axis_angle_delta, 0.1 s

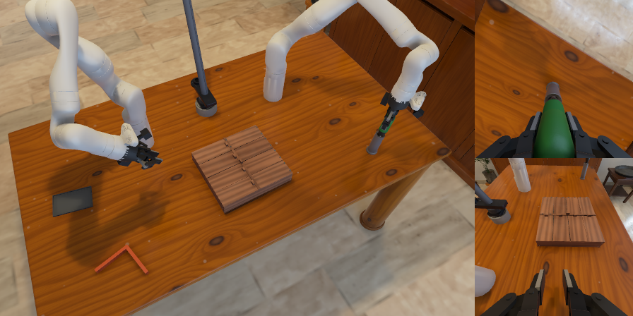R 330 -329 990, -4 64 -77, 100 6 0, 27. L 547 544 949, 1 -2 -100, 49 -87 2, 36. Camera 1078 -391 1966, -51 27 -82, 45 89 1

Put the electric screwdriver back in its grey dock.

right position: 0.0 0.0 0.0
left position: 0.0 0.0 -0.6; rotation: -0.01 -0.99 0.10 0.2; gripper: 0.0
